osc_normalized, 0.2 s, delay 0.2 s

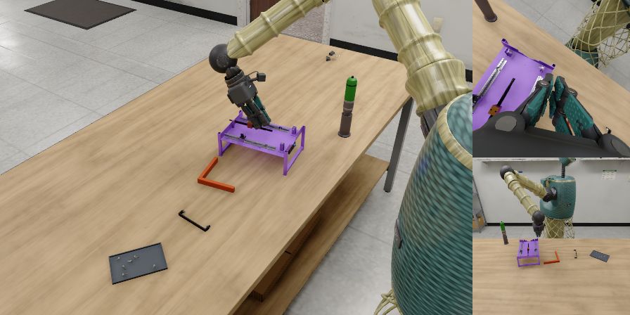R 535 -519 196, -51 12 -85, 16 99 5, 6. Base. Camera 414 646 946, 14 -78 -61, -99 -15 -3

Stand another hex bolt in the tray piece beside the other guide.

[-0.193, -0.186, -0.032, 0.010, 0.095, -0.054, 1.00, 0.000, 0.000, 0.000]
